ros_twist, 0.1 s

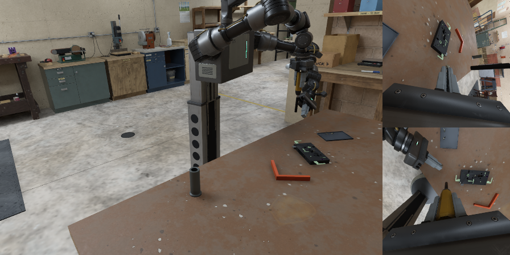R 466 10 305, 0 2 -100, 87 -50 -1, 28. L 487 83 125, 16 -85 -51, -49 -51 70, 3. Base. Camera 857 -1283 624, -60 70 -39, 77 63 -5

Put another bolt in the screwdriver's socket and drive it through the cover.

right_twist: {linear: {x: 0.000, y: 0.000, z: 0.000}, angular: {x: 0.00, y: 0.00, z: 0.00}}
right_gripper: {position: 0.000}
left_twist: {linear: {x: -0.067, y: -0.024, z: 0.033}, angular: {x: -0.14, y: -1.58, z: -0.65}}
left_gripper: {position: 0.000}
cmd_vel: {linear: {x: 0.000, y: 0.000}, angular: {z: 0.00}}
